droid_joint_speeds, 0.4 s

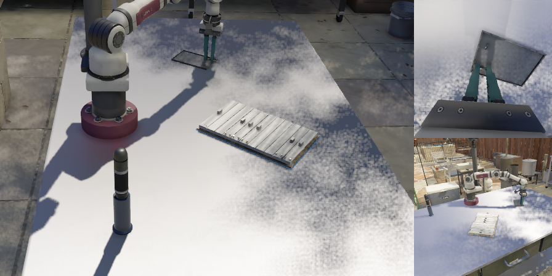R joints -51 74 39 -22 78 -42, 359 439 15, 0 0 -100, -94 34 0, 14. Camera 69 -1439 925, 13 82 -56, 99 -12 7

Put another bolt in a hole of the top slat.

[-0.02, -0.14, 0.16, 0.00, 0.00, 0.01, 0.85]
